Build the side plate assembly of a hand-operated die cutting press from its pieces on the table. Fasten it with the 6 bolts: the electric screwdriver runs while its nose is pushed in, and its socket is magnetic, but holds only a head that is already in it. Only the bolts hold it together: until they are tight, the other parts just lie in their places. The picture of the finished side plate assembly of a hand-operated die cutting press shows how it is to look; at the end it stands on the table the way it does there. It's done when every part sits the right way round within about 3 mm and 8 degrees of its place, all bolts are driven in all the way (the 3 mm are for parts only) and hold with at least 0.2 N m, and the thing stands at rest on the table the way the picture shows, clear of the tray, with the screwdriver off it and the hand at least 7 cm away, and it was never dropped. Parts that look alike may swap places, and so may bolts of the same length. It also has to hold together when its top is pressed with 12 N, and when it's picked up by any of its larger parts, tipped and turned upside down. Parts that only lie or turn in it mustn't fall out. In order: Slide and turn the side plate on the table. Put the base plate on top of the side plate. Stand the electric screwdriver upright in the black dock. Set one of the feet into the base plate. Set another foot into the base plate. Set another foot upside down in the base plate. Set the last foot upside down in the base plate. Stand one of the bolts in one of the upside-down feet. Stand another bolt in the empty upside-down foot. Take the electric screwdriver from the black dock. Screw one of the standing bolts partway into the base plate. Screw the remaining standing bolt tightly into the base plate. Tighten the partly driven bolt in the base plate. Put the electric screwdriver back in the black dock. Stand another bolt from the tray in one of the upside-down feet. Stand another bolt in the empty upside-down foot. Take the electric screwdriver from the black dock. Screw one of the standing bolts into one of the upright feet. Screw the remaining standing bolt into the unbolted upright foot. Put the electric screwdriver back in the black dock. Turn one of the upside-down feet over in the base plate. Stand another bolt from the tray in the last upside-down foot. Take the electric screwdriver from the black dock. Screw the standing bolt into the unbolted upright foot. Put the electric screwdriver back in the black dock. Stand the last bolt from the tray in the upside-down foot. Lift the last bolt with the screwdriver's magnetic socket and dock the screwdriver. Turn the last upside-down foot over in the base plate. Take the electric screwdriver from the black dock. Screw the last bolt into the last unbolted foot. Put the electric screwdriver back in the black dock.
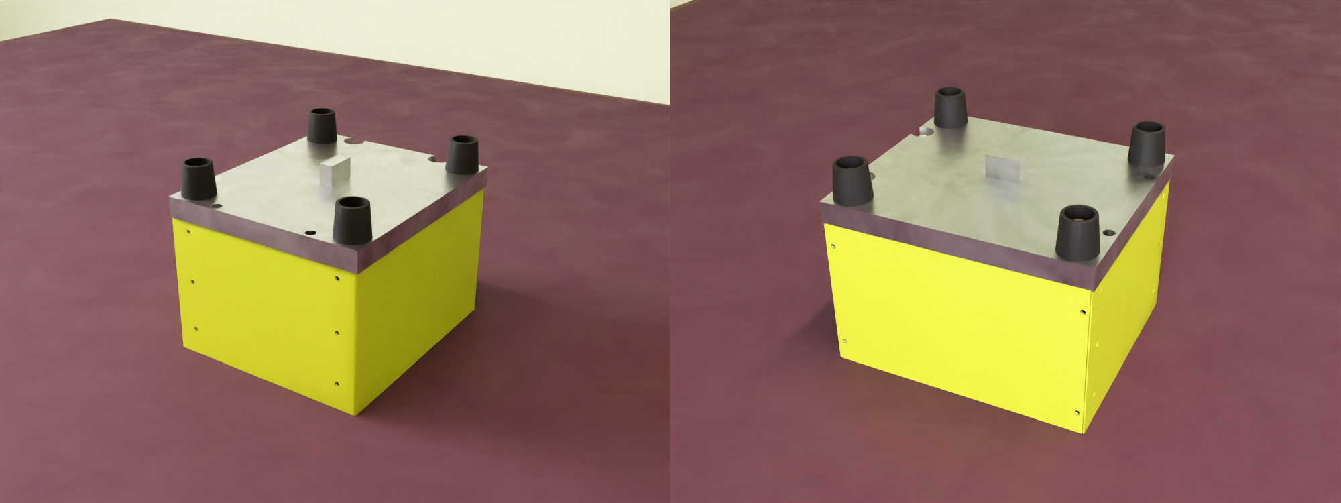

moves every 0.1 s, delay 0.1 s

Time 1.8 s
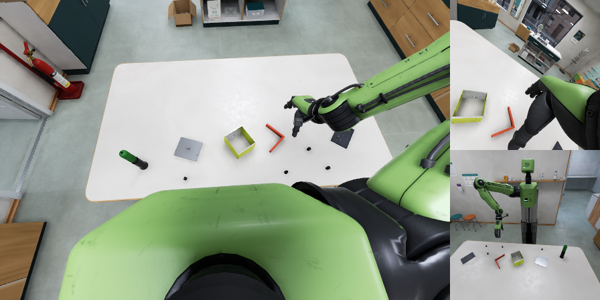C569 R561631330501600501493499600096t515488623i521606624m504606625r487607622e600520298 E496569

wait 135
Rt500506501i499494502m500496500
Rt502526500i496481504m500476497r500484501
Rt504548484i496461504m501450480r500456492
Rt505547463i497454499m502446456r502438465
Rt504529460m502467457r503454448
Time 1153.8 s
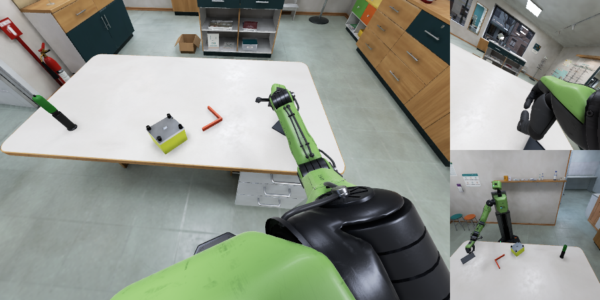C556 R557635415504591541527460587000t518536603i520551604m507543572r490540564e569615303 E478556

Rt499498503i498509505m500500503r500500503
R500501499500500500500
Rt500496503m499500502
R502500500m499500501 B501500496
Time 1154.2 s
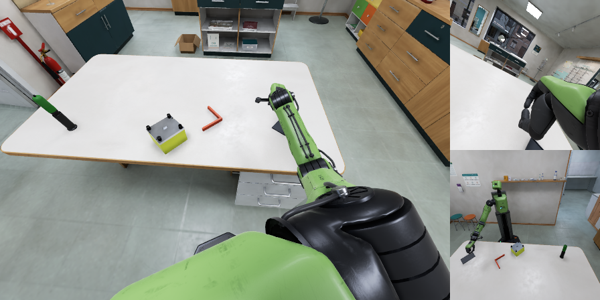C556 R557635415504591542527459587000t518537605i519557607m507543574r490540566e569615302 E478556

R509500498500502500500t500499501 B502500484
R522501494500504500500 B504500467
R536501489501506499500 B507500451
R542501485501507499500 B509500440
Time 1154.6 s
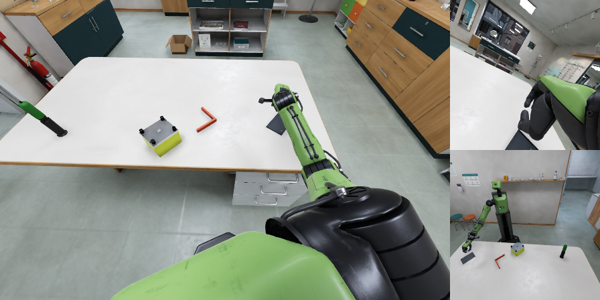C556 R564635413506591542530458586001t518535606i519559608m506543574r490540566e571614302 E478556

R537501486501507499500 B509499433
R528501489501505500500 B509499430
R516500493500503500500 B509499433
R503500499 B508499441
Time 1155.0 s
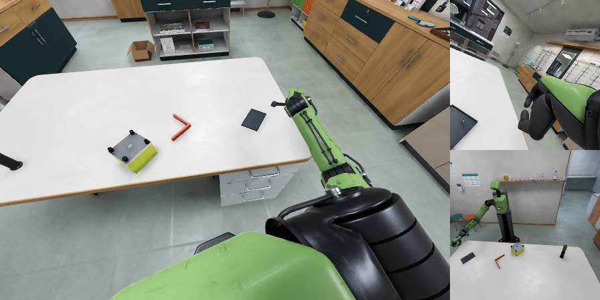C556 R578635408510590543537457582001t518535607i519559608m506543574r490540566e582611297 E478556

R489499505499498500500 B507500453
R476498509499496500500 B505500468
R465498513499494501500 B502500484
R459497514499493501500
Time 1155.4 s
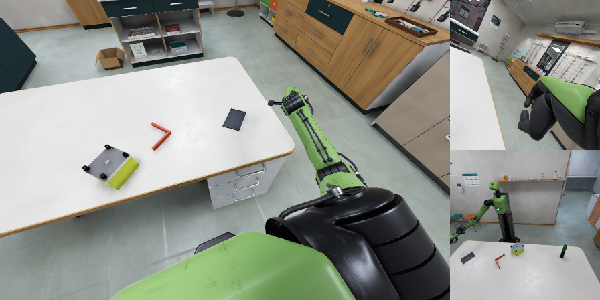C556 R571635410509590542534458584001t518535607i519559608m506543574r490540566e580612297 E478556

R462498511499493500500
R473498508500495500500
R486500504500497500500
hold
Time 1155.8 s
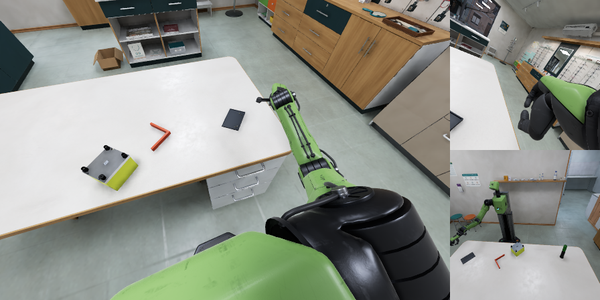C556 R558635415504591541527459587001t518535607i519559608m506543574r490540566e570614302 E478556

R498500500
hold
hold
R501500500
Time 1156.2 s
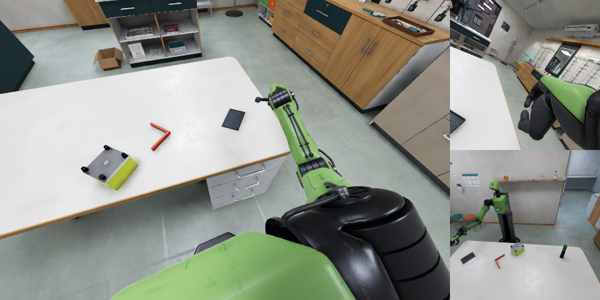C556 R557635415504591541526459587001t518535607i519559608m506543574r490540566e568615303 E478556

R500500500
R497503499499500500500
R493509498497499499500
R487516497493498498500
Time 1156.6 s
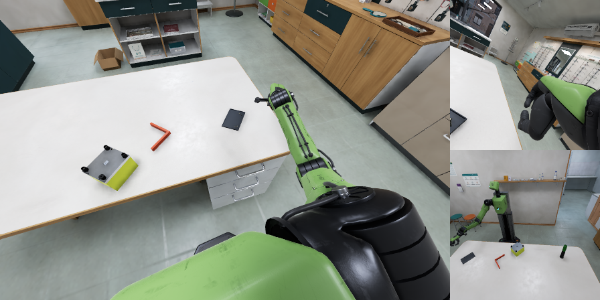C556 R556636415504592540526460588001t518535607i519559608m506543574r490540566e568615303 E478556

R479523496489497497500
R470529494486495497500
R462532493484493497500
R458531491484492498500
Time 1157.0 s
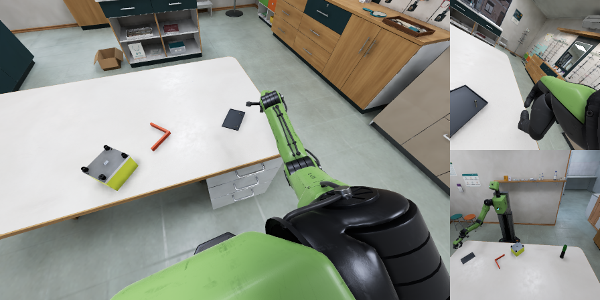C556 R546647412506597524519475595001t518535607i519559608m506543574r490540566e559617305 E478556

R456527489485490498500
R457522488486489498500
R458516486487489498500
R464512487489491499500
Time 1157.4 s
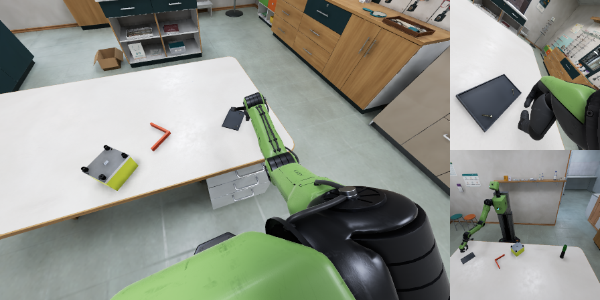C556 R528658406508600504505496600001t518535607i519559608m506543574r490540566e545617309 E478556

R474508491493493499500
R485505496496496500500
hold
hold
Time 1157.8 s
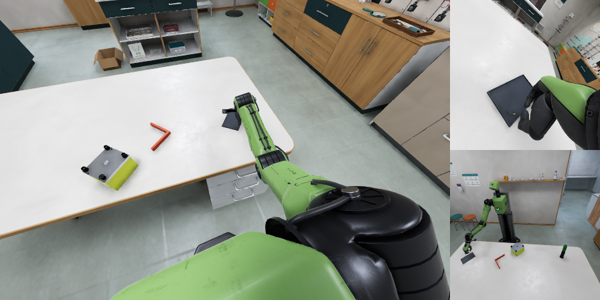C556 R519661403509599495496506600001t518535607i519559608m506543574r490540566e537616310 E478556

hold
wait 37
R499503500500501501500
R499506499500503502500
R498510498500505504500
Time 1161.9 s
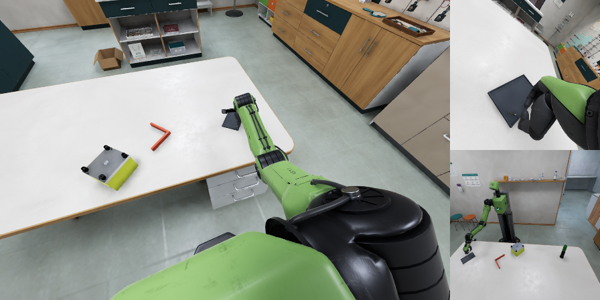C556 R518662403508600495497505600001t518535607i519559608m506543574r490540566e537616311 E478556

R497513498501506505500
R497515498501506505500
R498514498500505504500
R498511499500503503500
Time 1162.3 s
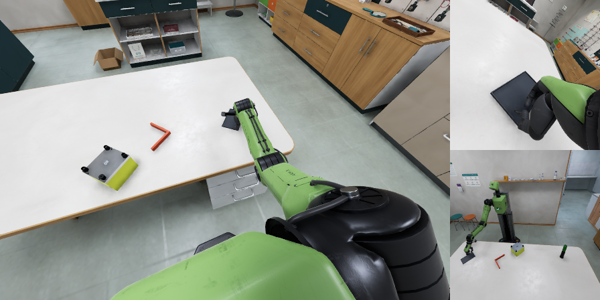C556 R517668402501600495505505600001t518535607i519559608m506543574r490540566e537617309 E478556

R499509500
R500506500
hold
hold
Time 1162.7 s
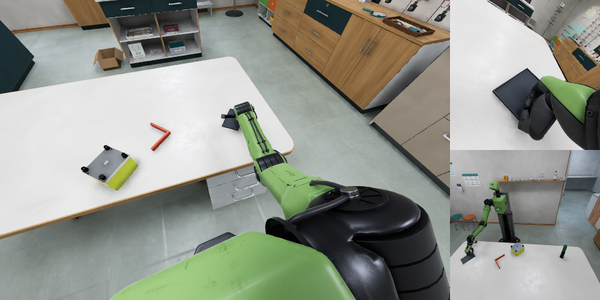C556 R517671402499600495507505600001t518535607i519559608m506543574r490540566e536617309 E478556

R500500500
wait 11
R499501500
R498502500
R498503500
hold
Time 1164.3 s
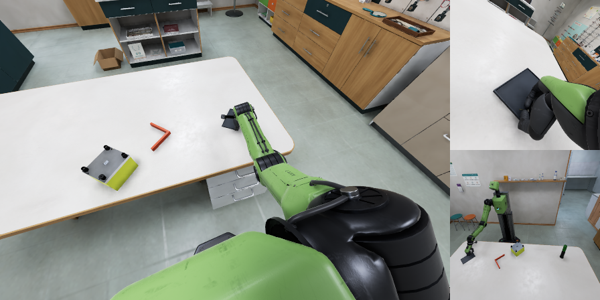C556 R516672402498600495507505600001t518535607i519559608m506543574r490540566e536617309 E478556

R500502499
hold
hold
R500503500i499500500
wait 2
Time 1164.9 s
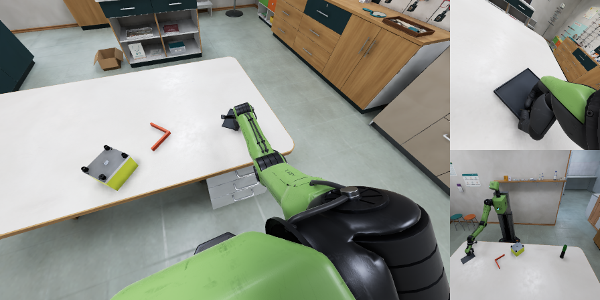C556 R516672402498600495507505600000t517536606i518558607m506543574r490540566e536617309 E478556

R501502499
Rt500502499i500498499m500500499r500500499
Rt501505498i501496498m500500497r500500497
Rt501506497i501495498
Rm500500497r500500497
Ri500497500m500500497r500500497
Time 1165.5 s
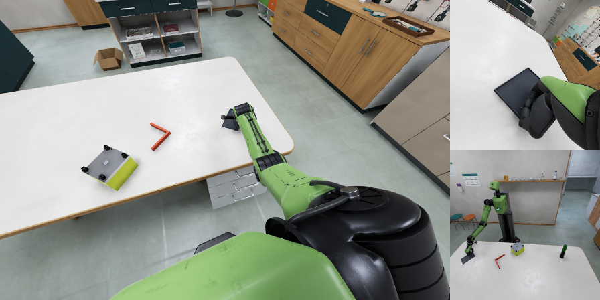C556 R516672402498600495507505600000t518540604i519554605m506543571r490540563e536617309 E478556

Rm500500497
Rt500503499i500497499m500500497r500500497
Ri501497499m500500497
Rt500504499m500500497r500501497
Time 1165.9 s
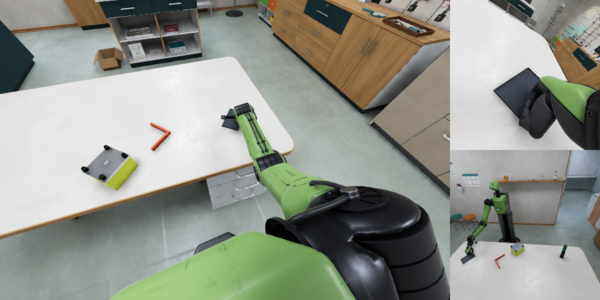C556 R516672402498600495507505600000t518540604i519554606m506543568r490540560e536617309 E478556

Ri501496499m500500497
Rr500501498
Rt500504498m500501498r500501499
Rr500501499
Rt500503499i500497499m500501499r500501499
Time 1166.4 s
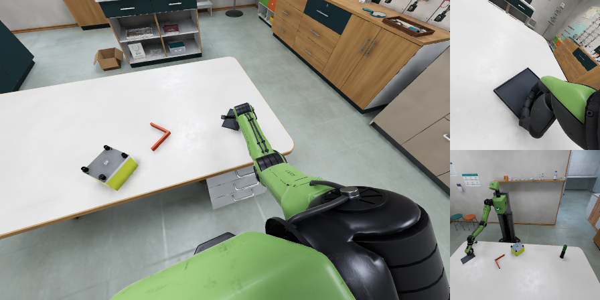C556 R516672402498600495507505600000t518540605i520553607m506544564r490541557e536617309 E478556

R499500500t500502499i500498499r500501499
R500497500m500500501r500501500
R500494500500501500500t500501500m500500502r500500502
R501490500i500499500
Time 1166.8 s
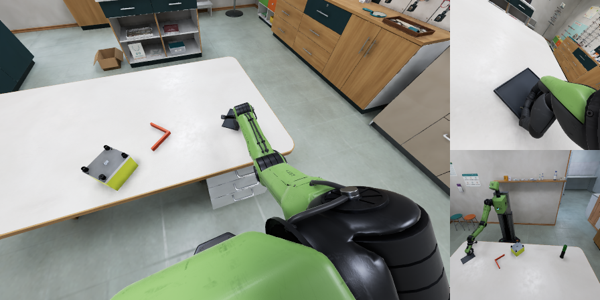C556 R516672402498600495507505600000t518540605i519553607m506545563r490543556e536617309 E478556

R501488499m500500502r500499503
R501486499m500500502
R500486499m500499503r500499502
R500488500500500500500
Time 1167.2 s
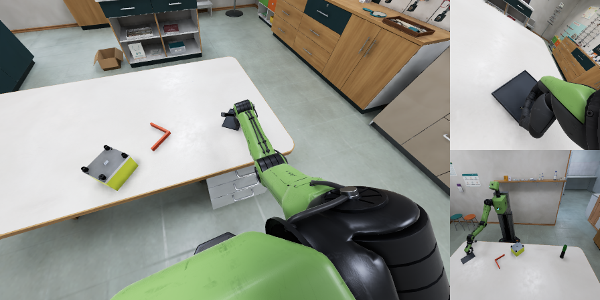C556 R517667402499600495508505600000t518540606i519554607m506544566r490542559e537617308 E478556

R500492500
R500495500m500500501r500500501
hold
hold
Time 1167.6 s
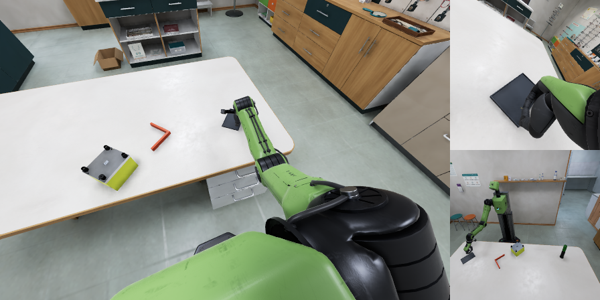C556 R517663401499600495508505600000t518540606i519554607m506543568r490541560e537617309 E478556

hold
hold
Rm500500501
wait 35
R498499501500499500500
R493496502499497499500
R486490503498494498500
R478484504497491497500
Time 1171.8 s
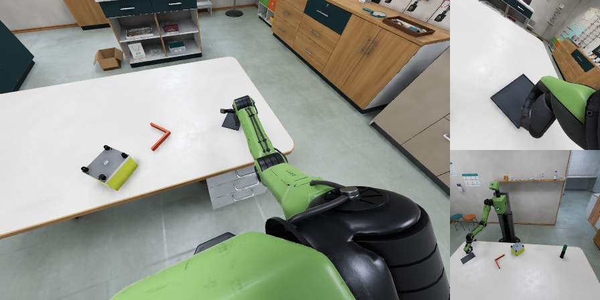C556 R515662402499600495506505600000t518540606i519554607m506543569r490541561e536617309 E478556

R471479505496488497500
R467476504496486497500
R467474503496484496500
R467471502496484496500
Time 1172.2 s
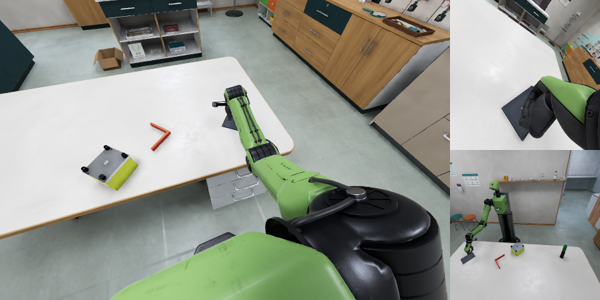C556 R505654404505599490490510599000t518540606i519554607m506543569r490541561e528611315 E478556

R468469502497484496500
R469469501497484496500
R471470500498484496500
R474472499498486497500
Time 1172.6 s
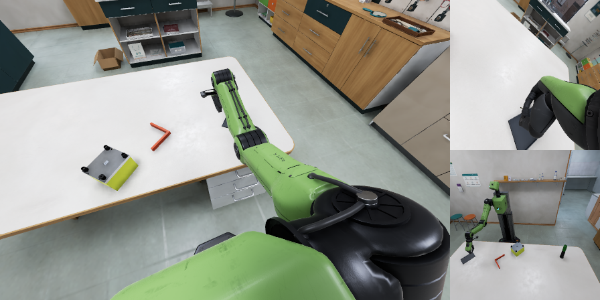C556 R491642404514598487467517593000t518540606i519554607m506543569r490541561e519601321 E478556

R478478499499488498500
R484484499499492499500
R491491499499495499500
R496497499
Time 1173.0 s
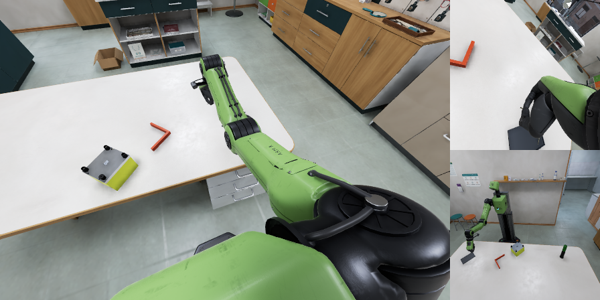C556 R482632404520597489452520586000t518540606i519554607m506543569r490541561e513593324 E478556

hold
hold
hold
B500500501
R496500499 B497500508
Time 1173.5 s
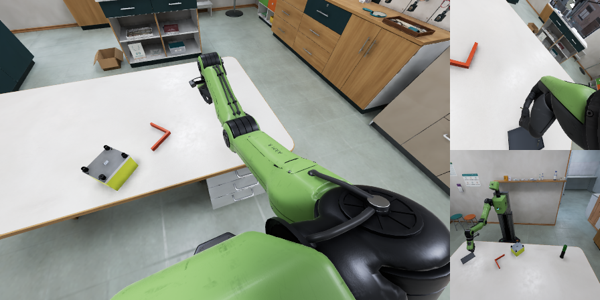C556 R481631404520597488451520585000t518540606i519554607m506543569r490541561e512592324 E478556

R489500498500498501500 B493500519
R478499496500495501500 B489500532
R471498495500494501500 B486499543
R468499495500494502500 B482499554
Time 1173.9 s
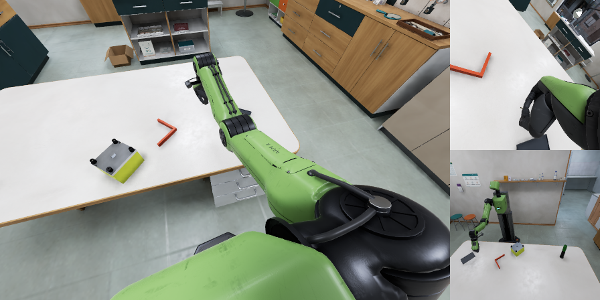C556 R475631403520597489447520582000t518540606i519554607m506543569r490541561e511591324 E478556

R469500494499495501500 B479499561
R474499494499495501500 B477499568
R477498495500496501500 B475498574
R480500495500497501500 B474498578
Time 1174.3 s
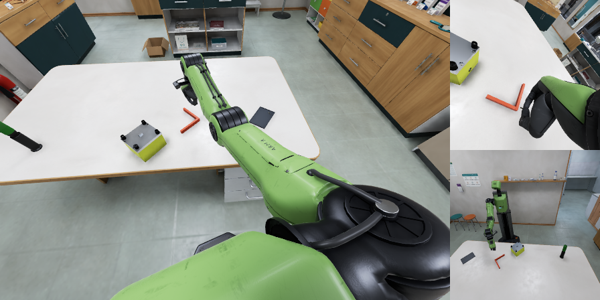C556 R463631401519598489440520578000t518540606i519554607m506543569r490541561e506584325 E478556

R484500496500497501500 B473498578
R492499498 B473498578
B474498576
R503499501 B476498571
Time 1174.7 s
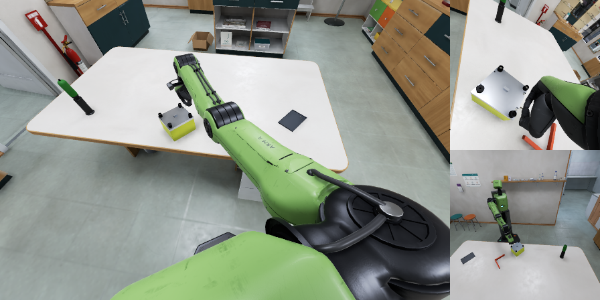C556 R457631400519598490438520576000t518540606i519553607m506543569r490541561e503581326 E478556

R509501502500502500500 B478498565
R515501504500503500500 B480499557
R519500504501503500500 B483499548
R524500505501504499500 B487499538
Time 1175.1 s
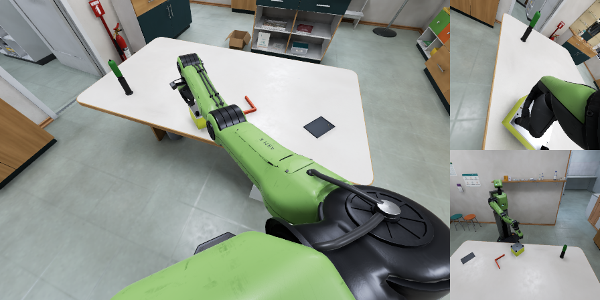C556 R462631401519598490440520577000t518540606i519553607m506543569r490541561e503583325 E478556

R526501505500505499500 B491499528
R529501506500506499500 B495500515
R532501506500506498500
R530500505501505498500
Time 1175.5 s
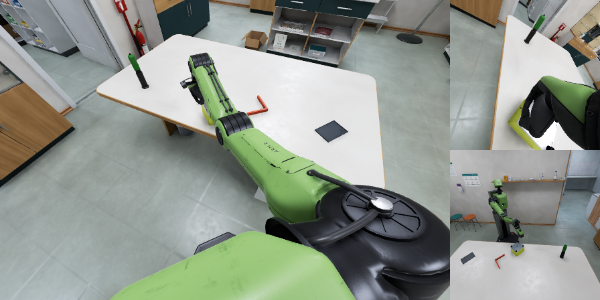C556 R473631403519598489446520582000t518540606i519553607m506543569r490541561e507589324 E478556

R521500503500504499500
R511500501
R505500500500501499500
hold
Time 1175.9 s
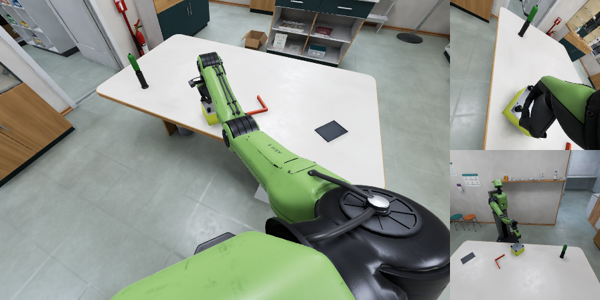C556 R481631404520597488451520585000t518540606i519553607m506543569r490541561e512592324 E478556

hold
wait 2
R500499500
R500500500
R500502501502498500500
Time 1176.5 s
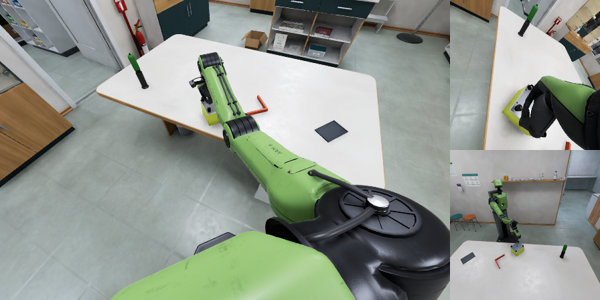C556 R482631404520597488451520585000t518540606i519553607m506543569r490541561e512592324 E478556

R499504502504495499500
R499507504507491498500
R499508505509489497500
R499509505511487496500
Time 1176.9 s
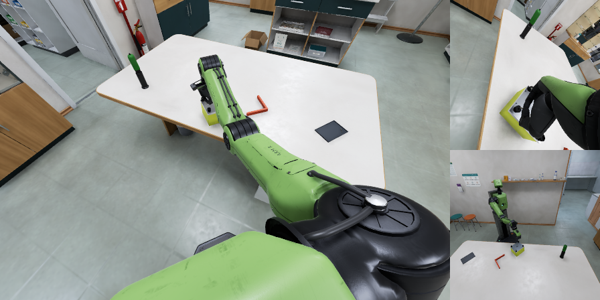C556 R481633405522597496445516582000t518540606i519553607m506543569r490541561e513595323 E478556

R499508505512487496500
R499508504512487496500
R499506504513487495500
R499505504513487494500
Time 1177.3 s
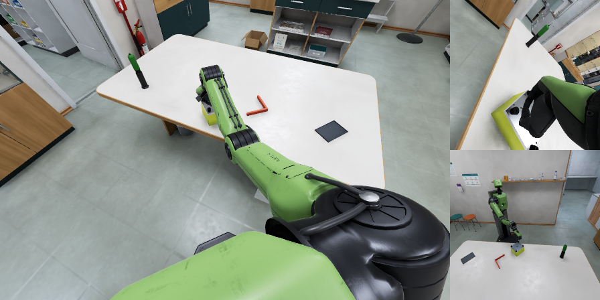C556 R481636408527595516431507572000t518540606i519553607m506543569r490541561e514601319 E478556

R500504504513488494500
R500503503513488494500
R500503502513488494500
R500502501513489494500
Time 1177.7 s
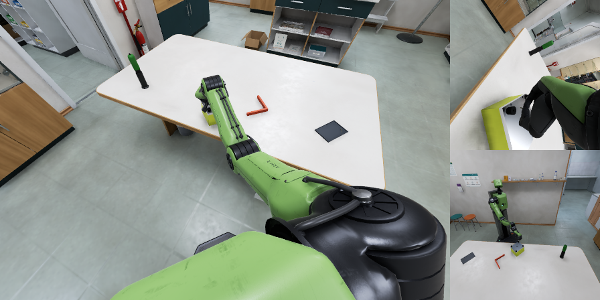C556 R481638411530587540419501559000t518540606i519553607m506543569r490541561e515608314 E478556

R500501500512491494500
R500500500509493495500
R500500500505496497500
hold
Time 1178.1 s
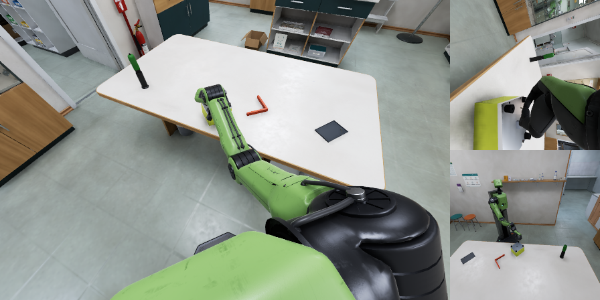C556 R481638412530576557412500547000t518541606i519553607m506543569r490541561e516613309 E478556

hold
R500500500500500500500
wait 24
R501501500
R501504499501500500500
R501506498
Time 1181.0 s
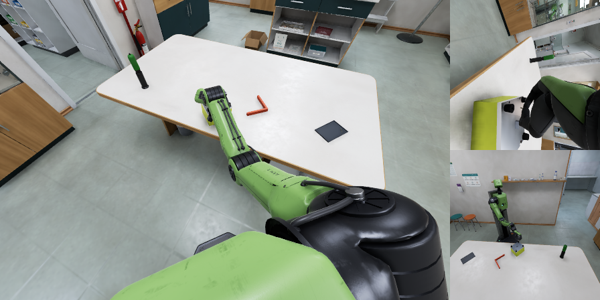C556 R481638412530575559411500546000t518541606i519553607m506543569r490541561e516614308 E478556

R502507497
R502506497
R502506498
R502504500
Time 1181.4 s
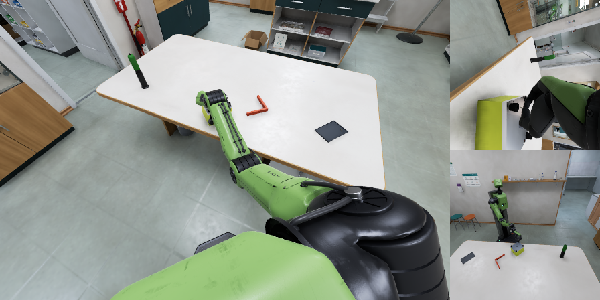C556 R482640411530574560411499546000t518541606i519553607m506543569r490541561e517615307 E478556

R501503501
R500502501
hold
hold
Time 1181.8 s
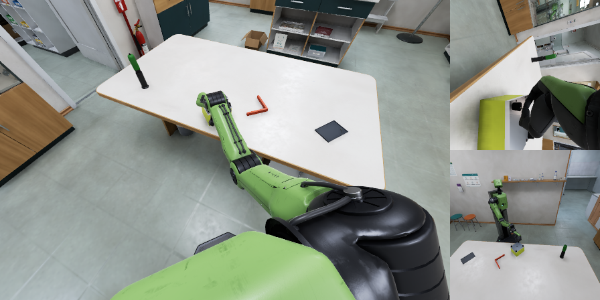C556 R482642411531574560411500546000t518541606i519553607m506543569r490541561e518616307 E478556

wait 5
R500500501
hold
hold
hold
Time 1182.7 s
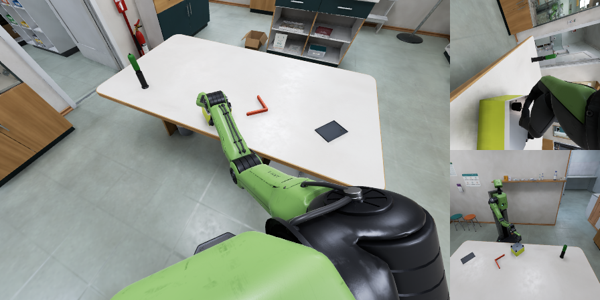C556 R482642411531574560411500546000t518541606i519553607m506543569r490541561e517615307 E478556

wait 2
R499501501
R499502502
R498502503
R499502503
R499501502503498499500
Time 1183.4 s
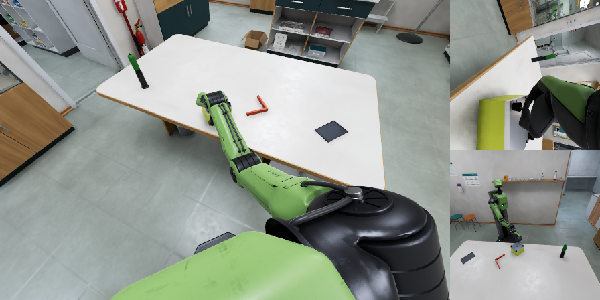C556 R482643412531574560411500546000t518541606i519553607m506543569r490541561e517615308 E478556

R500500500507496497500
R500500498509495496500
R499500498510495496500
R499500498510495496500
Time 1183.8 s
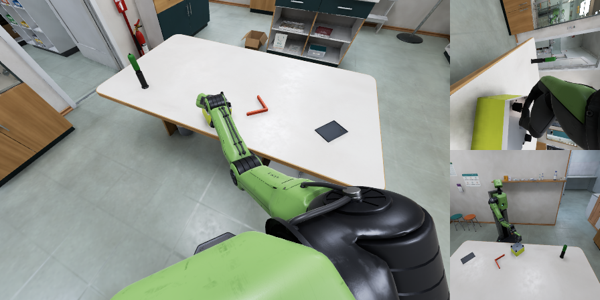C556 R482643412530568567409499542000t518541606i519553607m506543569r490541561e518617305 E478556

R499500498510495496500
R499500498509495496500i500499499
R499500498510496496500
R499501497510496496500
